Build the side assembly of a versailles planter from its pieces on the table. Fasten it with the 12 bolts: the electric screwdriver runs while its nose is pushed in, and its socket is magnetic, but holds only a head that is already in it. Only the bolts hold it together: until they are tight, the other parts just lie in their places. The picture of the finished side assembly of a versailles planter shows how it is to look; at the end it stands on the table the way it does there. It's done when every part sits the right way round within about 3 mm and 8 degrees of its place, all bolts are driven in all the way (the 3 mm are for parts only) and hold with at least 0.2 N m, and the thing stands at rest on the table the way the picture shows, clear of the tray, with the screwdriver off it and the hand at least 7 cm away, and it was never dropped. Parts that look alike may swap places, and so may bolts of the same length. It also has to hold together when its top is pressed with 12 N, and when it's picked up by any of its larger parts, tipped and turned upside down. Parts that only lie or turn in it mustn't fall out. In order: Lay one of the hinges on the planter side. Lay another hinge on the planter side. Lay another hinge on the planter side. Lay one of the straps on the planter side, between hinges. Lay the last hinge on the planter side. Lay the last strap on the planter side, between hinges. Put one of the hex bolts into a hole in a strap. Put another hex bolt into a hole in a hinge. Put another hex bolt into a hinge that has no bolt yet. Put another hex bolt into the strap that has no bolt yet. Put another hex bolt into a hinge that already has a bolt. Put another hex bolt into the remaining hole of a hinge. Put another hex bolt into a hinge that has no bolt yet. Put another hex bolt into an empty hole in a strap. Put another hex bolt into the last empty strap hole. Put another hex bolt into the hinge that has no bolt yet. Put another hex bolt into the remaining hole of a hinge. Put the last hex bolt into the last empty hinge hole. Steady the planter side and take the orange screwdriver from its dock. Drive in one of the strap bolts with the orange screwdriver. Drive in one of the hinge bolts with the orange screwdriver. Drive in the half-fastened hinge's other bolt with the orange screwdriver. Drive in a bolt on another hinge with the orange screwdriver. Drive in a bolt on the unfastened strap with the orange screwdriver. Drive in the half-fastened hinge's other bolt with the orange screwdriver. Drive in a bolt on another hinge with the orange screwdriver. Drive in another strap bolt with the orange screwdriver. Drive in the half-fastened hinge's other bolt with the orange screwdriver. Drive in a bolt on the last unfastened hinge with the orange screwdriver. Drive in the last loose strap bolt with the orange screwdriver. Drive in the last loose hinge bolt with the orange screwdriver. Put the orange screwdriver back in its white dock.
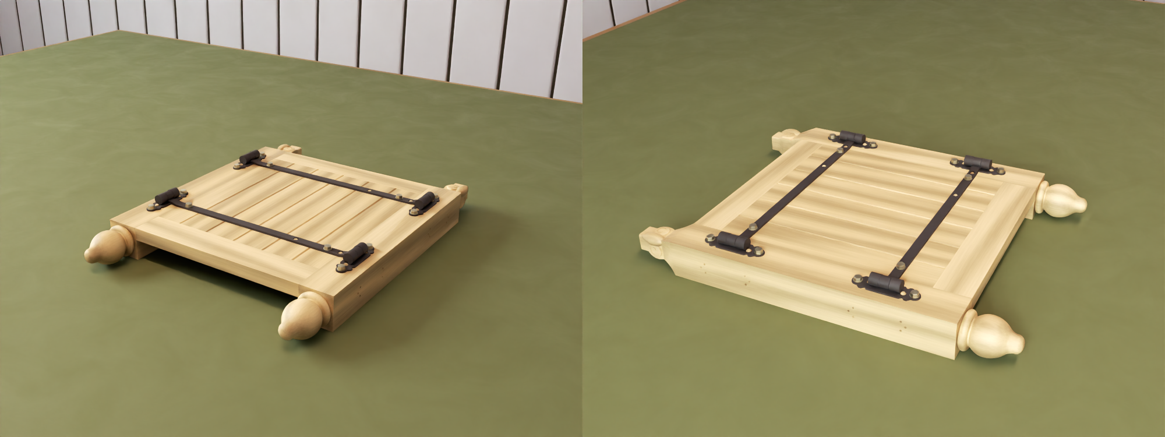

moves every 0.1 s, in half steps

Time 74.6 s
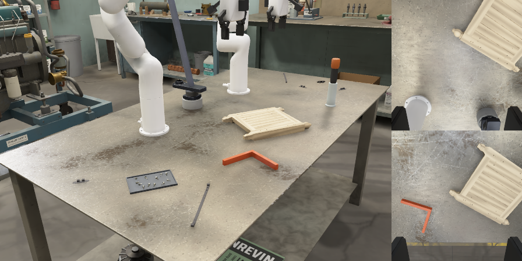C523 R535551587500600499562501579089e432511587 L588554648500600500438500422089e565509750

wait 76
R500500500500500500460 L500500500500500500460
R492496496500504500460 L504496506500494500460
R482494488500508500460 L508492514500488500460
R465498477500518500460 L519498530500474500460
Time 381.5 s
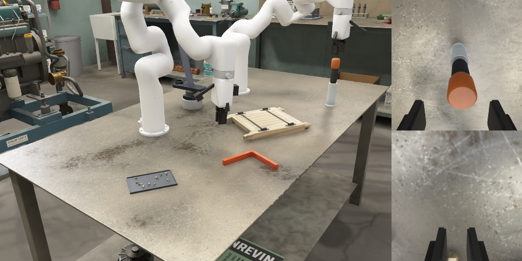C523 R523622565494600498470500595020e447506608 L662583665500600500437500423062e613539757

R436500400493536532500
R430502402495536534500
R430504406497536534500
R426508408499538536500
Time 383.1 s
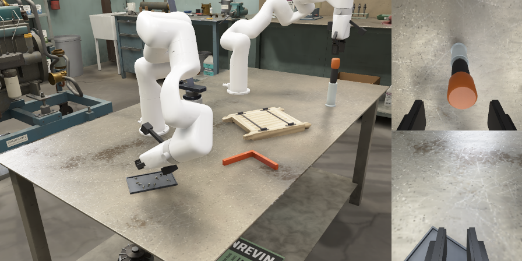C523 R456633502433549556564500577020e482537548 L662583665500600500437500423062e613539757

R474520491508508508500
R484516492504504506500
R492516494
R494512498500502502500
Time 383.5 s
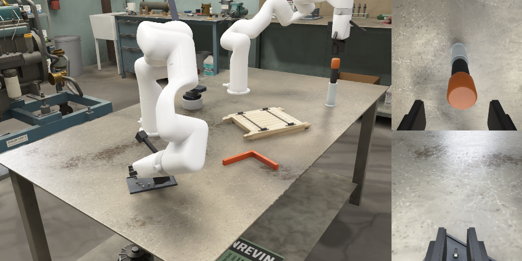C523 R452637501433543561567500574020e482544543 L662583665500600500437500423062e613539757

hold
hold
hold
hold
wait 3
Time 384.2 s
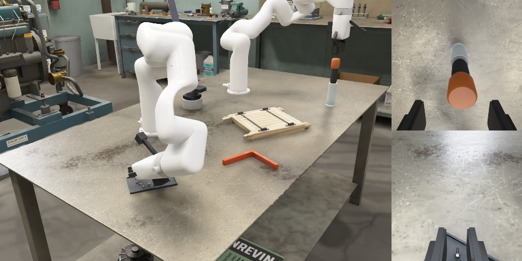C523 R451638501433543561568500574020e482544543 L662583665500600500437500423062e613539757

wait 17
R500502500500500500491
R502508500500502500500
R502514500500504500500
R500516500
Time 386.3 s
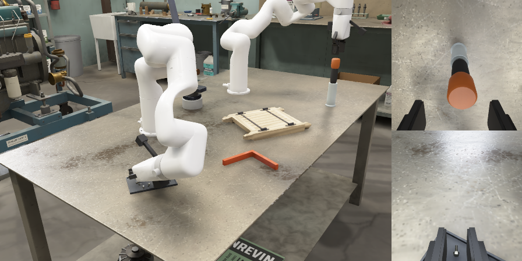C523 R452640501434543562569500573020e482545542 L662583665500600500437500423062e613539757

R500516500
R500512500
R498510500
R500506500
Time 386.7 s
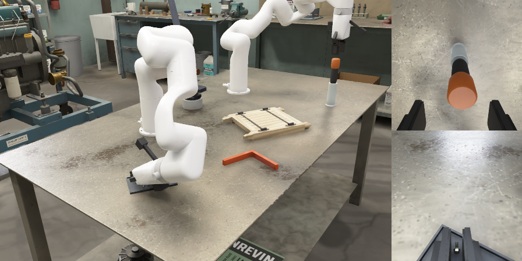C523 R452642501434543562569500573011e482547541 L662583665500600500437500423062e613539757

R500504500
R500504500
R500504500500500500489
hold
hold
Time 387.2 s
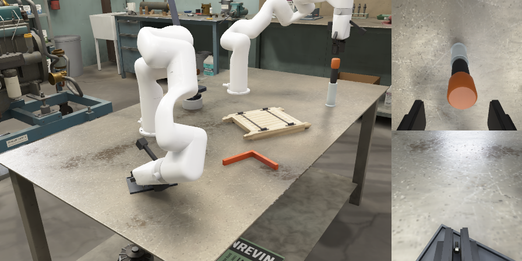C523 R452642501434543562569500572007e482547541 L662583665500600500437500423062e613539757

hold
R500500498
hold
hold
R500504500
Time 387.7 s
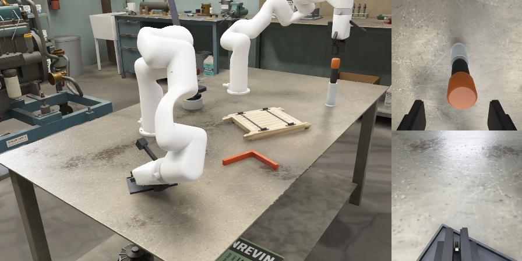C523 R452642500434543562569500572006e482547541 L662583665500600500437500423062e613539757

hold
hold
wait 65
R500500502
R500490502
